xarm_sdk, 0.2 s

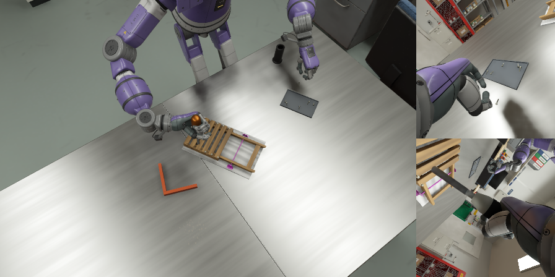R 509 -361 217, 97 25 -2, -26 97 -5, 0, tips 35 63 103, 20 36 70, 5 35 69, -9 32 63. L 417 189 65, 6 -4 -100, -99 13 -7, 3, tips 18 -34 106, 19 -60 108, 6 -44 74, -10 -40 66. Base. Camera 899 -590 1100, -39 22 -89, 55 84 -3
right.set_servo_cartesian([508.5, -360.7, 217.3, -117.8, 87.1, -103.0])
right.set_gripper_position(0)
right.move_thumb(35.1, 63.1, 102.8)
right.move_index(19.8, 36.5, 69.6)
right.move_middle(5.1, 35.4, 69.1)
right.move_ring(-9.1, 31.9, 63.3)
left.set_servo_cartesian([416.9, 188.5, 64.6, -176.0, -1.8, -97.7])
left.set_gripper_position(24)
left.move_thumb(17.7, -33.9, 106.3)
left.move_index(18.6, -59.6, 107.6)
left.move_middle(6.1, -43.7, 74.3)
left.move_ring(-10.2, -39.9, 65.6)
base.move(0.0, 0.0, 0.0)

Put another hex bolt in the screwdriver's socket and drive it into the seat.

right.set_servo_cartesian([508.6, -360.8, 217.9, -122.5, 86.9, -107.8])
right.move_thumb(34.0, 65.9, 101.6)
right.move_index(21.1, 45.4, 55.6)
right.move_middle(4.8, 45.4, 56.2)
right.move_ring(-11.1, 43.9, 54.3)
left.set_servo_cartesian([418.4, 187.5, 63.6, -176.1, -2.3, -115.2])
left.set_gripper_position(21)
left.move_thumb(17.8, -34.3, 105.4)
left.move_index(18.5, -59.5, 107.6)
left.move_middle(5.7, -44.0, 74.4)
left.move_ring(-10.2, -40.1, 65.2)
